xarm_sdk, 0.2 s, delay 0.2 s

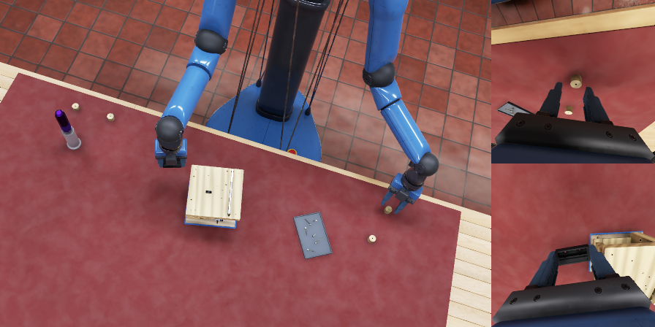R 560 -242 143, 0 -1 -100, -35 94 -1, 59. L 429 496 48, 32 -10 -94, 29 96 -1, 42. Base. Camera 1170 51 1660, -41 -4 -91, -29 95 9
right.set_servo_cartesian([560.4, -241.9, 143.1, -179.5, 0.0, -159.4])
right.set_gripper_position(532)
left.set_servo_cartesian([429.2, 495.8, 47.8, -179.5, 19.4, 163.2])
left.set_gripper_position(380)
base.move(0.0, 0.0, 0.0)

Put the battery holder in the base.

right.set_servo_cartesian([574.4, -194.2, 172.5, -179.8, 0.2, -188.6])
right.set_gripper_position(452)
left.set_servo_cartesian([429.1, 495.8, 47.8, -179.5, 19.4, 163.3])
base.move(0.0, 0.2, 0.0)
